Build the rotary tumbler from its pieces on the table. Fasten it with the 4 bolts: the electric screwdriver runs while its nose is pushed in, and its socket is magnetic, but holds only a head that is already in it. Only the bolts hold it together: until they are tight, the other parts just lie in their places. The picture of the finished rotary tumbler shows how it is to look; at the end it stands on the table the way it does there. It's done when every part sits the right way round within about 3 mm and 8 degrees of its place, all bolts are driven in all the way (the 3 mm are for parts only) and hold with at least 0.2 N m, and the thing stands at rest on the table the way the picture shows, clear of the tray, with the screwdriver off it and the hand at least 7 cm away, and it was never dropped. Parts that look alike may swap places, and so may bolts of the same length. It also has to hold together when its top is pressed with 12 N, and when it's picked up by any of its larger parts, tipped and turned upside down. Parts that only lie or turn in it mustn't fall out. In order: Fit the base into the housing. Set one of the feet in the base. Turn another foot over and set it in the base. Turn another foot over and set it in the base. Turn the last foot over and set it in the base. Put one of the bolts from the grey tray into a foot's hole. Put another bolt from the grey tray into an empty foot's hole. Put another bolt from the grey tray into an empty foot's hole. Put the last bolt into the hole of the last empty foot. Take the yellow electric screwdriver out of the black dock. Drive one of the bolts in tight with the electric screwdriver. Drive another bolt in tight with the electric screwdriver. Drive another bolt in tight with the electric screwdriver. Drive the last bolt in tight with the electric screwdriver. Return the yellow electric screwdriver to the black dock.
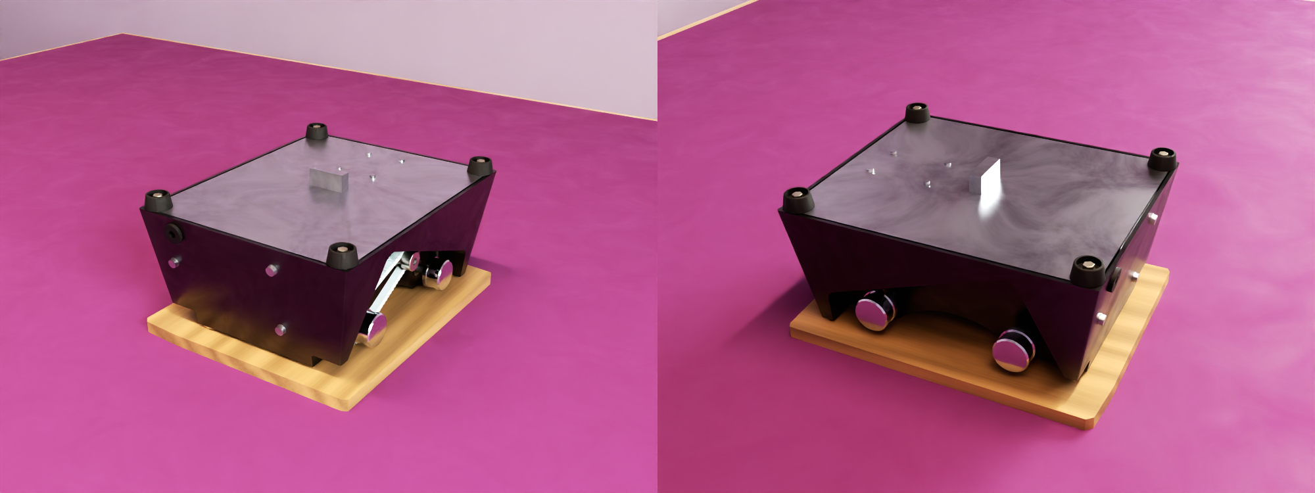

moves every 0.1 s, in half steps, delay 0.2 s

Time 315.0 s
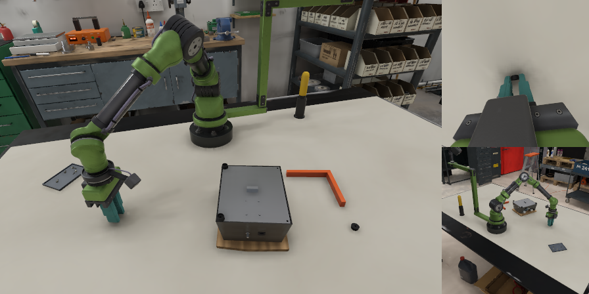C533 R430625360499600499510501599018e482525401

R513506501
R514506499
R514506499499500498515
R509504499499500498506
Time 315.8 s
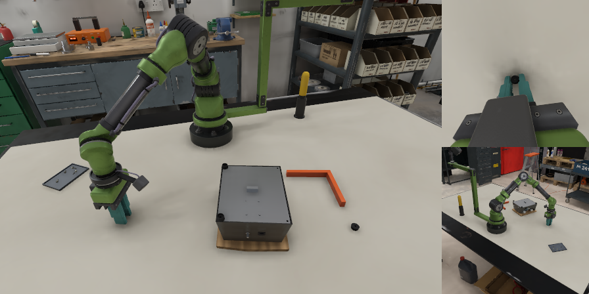C533 R435627360500600499511501599018e484524401

hold
R496498501
R494496502
hold
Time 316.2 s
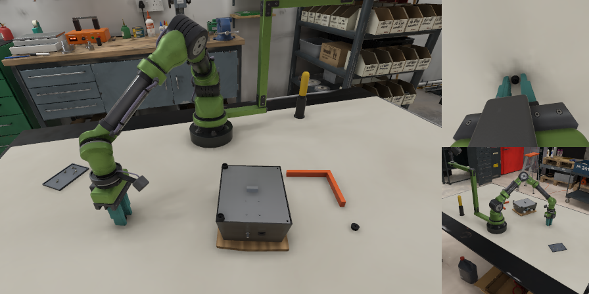C533 R435627360500600499511501599024e484524400

hold
R499500498
hold
R500500500
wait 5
R500500500500500500495
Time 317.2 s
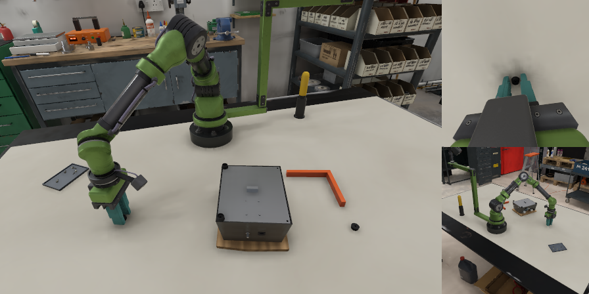C533 R434626360500600499511501599024e484524401

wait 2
R500500500500500500495
hold
R500500500500500500495
hold
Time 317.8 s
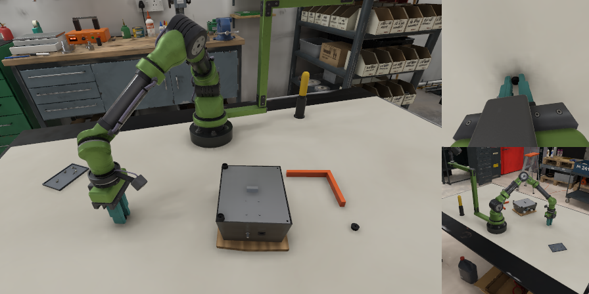C533 R434626360500600499511501599017e484524401

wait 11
R500494500
R503476500500498500500
R510454497
R527434493500494500500
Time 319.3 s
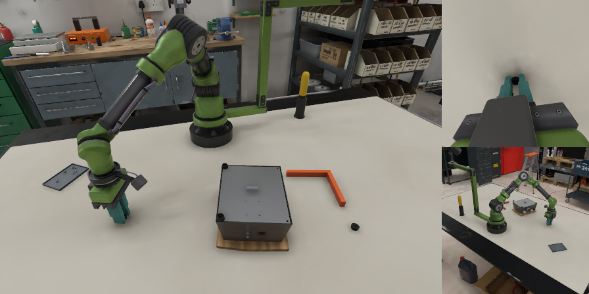C533 R434626360500600499511501599016e484524401

R543424488500488500500
R557420486501484502500
R567426483502482499500
R579440480502478499500e540476531
